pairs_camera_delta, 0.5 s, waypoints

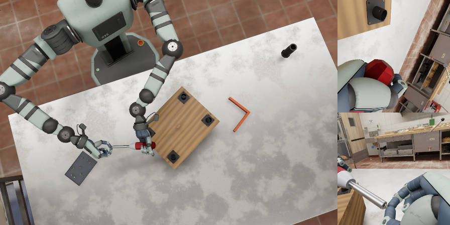R -249 154 1206, 85 -13 52, 30 92 -25, 0, tips 14 34 90, 16 44 91, 6 37 56, -8 35 50. L -88 184 1140, 4 84 -54, -27 -51 -82, 0, tips 30 -54 86, 16 -29 61, 5 -28 60, -7 -25 56. Base. Camera 1418, 0 -15 -99

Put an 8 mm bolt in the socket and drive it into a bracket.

R: position x=+2 y=+2 z=+1 rotation rx=+1.0 ry=-4.8 rz=+4.4 thumb thumb_x=+0 thumb_y=+2 thumb_z=-2 index index_x=+0 index_y=-3 index_z=-2 middle middle_x=+0 middle_y=+0 middle_z=+0 ring ring_x=+0 ring_y=+0 ring_z=+0 | L: position x=+0 y=+0 z=-1 rotation rx=+0.2 ry=-0.2 rz=+0.0 thumb thumb_x=-2 thumb_y=-9 thumb_z=-6 index index_x=+2 index_y=-8 index_z=-16 middle middle_x=-1 middle_y=-10 middle_z=-11 ring ring_x=+0 ring_y=-10 ring_z=-13
